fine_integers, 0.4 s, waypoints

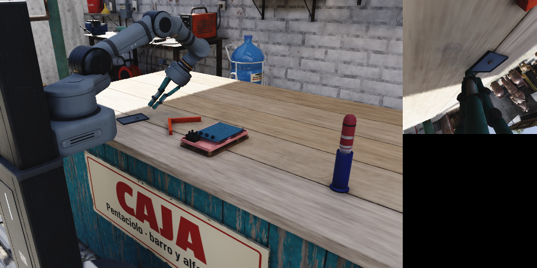R 509 206 805, -53 42 -73, -52 -85 -11, 11. Base. Camera -362 -892 1242, 67 63 -38, 68 -73 -2
50864,20638,80537,-25942,6642,9594,1099,0,0,0

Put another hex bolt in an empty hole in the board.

54054,18991,80582,-22849,2273,9331,680,3,0,0
